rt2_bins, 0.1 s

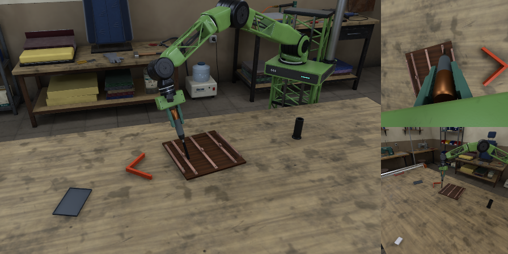R 1136 -61 214, 6 40 -91, 88 -45 -14, 30. Base. Camera 2019 680 874, -69 -53 -50, -60 80 -1

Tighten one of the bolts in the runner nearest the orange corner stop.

0 128 130 128 126 128 128 207 128 128 128
